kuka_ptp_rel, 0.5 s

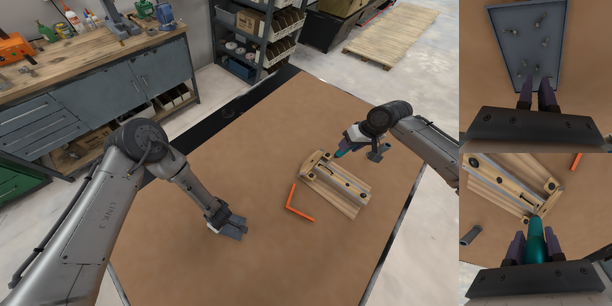R joints 76 63 -80 85 84 -87 22, 549 -462 254, 1 0 -100, -1 100 0, 34. L joints 92 -2 -146 115 59 -40 -173, 306 39 37, 0 0 -100, -83 56 0, 14. Torso joints 387. Base. Head 0 60. Camera 227 0 759, 50 0 -87, 0 -100 0

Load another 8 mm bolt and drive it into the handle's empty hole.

R: GRIP(0.0)
L: PTP_REL {A1 -2.05, A2 -0.39, A3 -0.41, A4 -1.69, A5 -1.60, A6 -0.48, A7 1.20}
L: GRIP(6.8)
